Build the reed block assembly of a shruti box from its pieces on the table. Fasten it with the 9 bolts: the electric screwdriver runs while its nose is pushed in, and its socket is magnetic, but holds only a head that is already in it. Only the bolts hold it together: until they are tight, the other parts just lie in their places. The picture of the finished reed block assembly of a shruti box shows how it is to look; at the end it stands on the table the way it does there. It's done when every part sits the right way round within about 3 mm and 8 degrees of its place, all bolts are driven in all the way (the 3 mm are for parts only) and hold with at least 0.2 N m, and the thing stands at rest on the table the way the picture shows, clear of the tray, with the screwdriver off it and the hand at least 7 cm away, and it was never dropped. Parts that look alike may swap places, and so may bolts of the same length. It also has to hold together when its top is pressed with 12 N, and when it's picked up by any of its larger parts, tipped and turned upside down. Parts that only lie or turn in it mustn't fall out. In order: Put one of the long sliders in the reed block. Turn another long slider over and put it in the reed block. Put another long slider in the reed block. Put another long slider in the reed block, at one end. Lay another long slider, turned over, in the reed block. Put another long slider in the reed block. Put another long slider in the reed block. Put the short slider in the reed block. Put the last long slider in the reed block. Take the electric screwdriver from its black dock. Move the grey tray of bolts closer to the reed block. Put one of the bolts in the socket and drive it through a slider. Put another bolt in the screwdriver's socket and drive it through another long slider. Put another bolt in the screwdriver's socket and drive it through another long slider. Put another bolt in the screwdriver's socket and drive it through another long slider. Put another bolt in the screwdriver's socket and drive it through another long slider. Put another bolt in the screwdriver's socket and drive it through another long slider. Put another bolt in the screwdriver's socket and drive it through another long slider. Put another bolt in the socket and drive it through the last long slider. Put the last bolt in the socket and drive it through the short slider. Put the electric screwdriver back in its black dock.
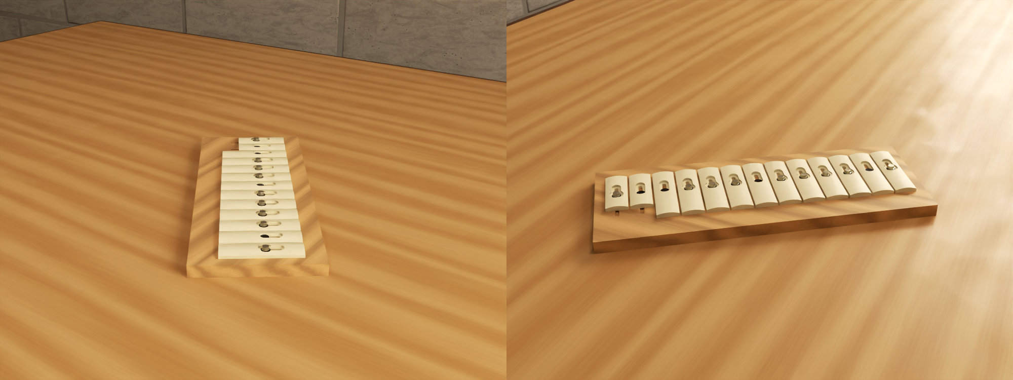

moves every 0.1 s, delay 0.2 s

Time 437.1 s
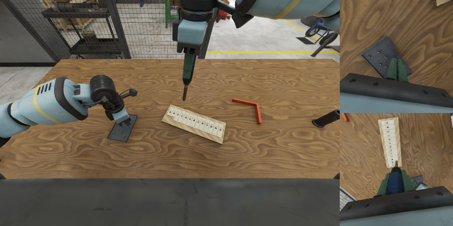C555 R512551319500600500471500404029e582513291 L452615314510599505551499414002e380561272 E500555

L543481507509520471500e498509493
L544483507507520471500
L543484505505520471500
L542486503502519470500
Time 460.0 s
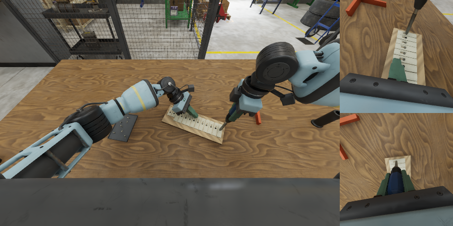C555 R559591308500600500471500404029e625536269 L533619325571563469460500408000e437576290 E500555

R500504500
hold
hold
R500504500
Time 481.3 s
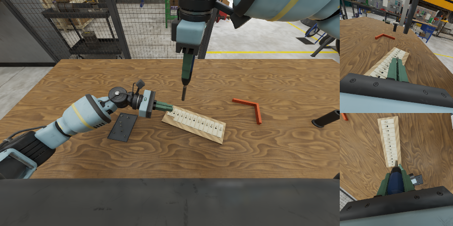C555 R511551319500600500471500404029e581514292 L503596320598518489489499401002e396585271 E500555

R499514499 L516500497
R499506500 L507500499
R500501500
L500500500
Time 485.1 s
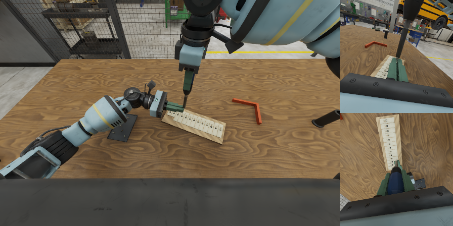C555 R514562319500600500471500404029e585521293 L513595318597509479479500402002e406590274 E500555

R500506500 L500499500
R500507500e501500500
R501506500 Le501500500
R501505500
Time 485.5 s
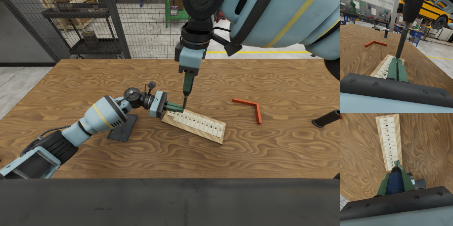C555 R513564319500600500471500404029e585521293 L513596318597510480479500402002e406590274 E500555

L500499500500500499509
hold
hold
R500500499 L500498499
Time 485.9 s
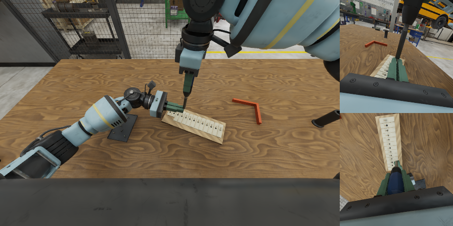C555 R514564319499600500471500404029e586522293 L513595318597510480479500402003e406590274 E500555

R500497500
R500501500500500500500 L500500500500500500500
hold
hold
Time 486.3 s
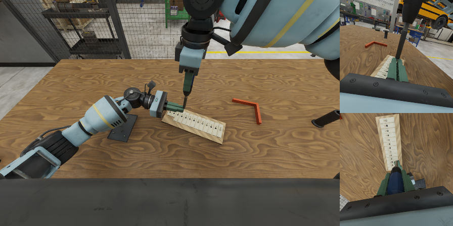C555 R514563319499600500472500404029e585521293 L513595318597510479479500402003e406590274 E500555

L500499500
hold
hold
hold
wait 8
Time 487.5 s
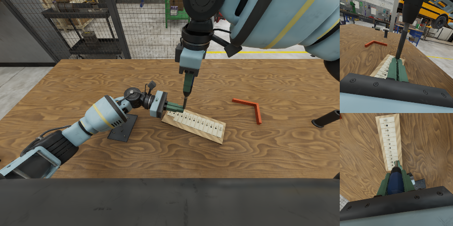C555 R514564319499600500472500404029e586522293 L513595318597510479479500402003e406590274 E500555

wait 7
R500500500
hold
hold
L500499500
hold
hold
hold
L500499500500500499514
L500499500500500499510
L500499500500500500500
hold
hold
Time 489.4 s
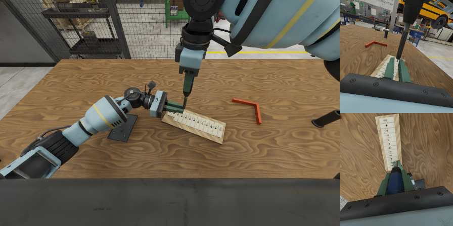C555 R514564319499600500472499404029e585522293 L513595319597509479479500402015e407590274 E500555

R500498500
R500497500 L498501500
R499497500 L489503502
L480506505500500501497
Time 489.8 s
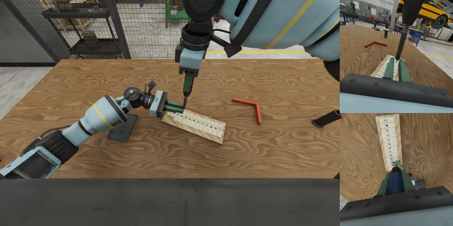C555 R514564319499600500472500404029e585522293 L513595319597510479479500402013e406590274 E500555

L483513506502500510509
R502499500 L491519506505500521497
R515502497 L499523505506500527497
R529507494 L502526504506500529497
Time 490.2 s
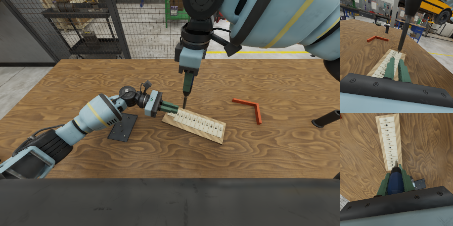C555 R514563319500600500472500404029e585522293 L507599321596520480479500402011e403588274 E500555

R541513493 L503524504505500526497
R546518492e542511482 L503521505504500520500
R544524491 L502520503503500512500
R540528492 L502517501
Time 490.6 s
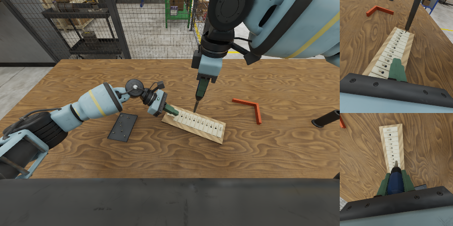C555 R527568317499600501472500404029e596525289 L508610323580557483479500402000e403575282 E500555

R533530493 L500513500
R525529494 L500507500
R515524497500500499500 L500504500
R507518500 L500504499
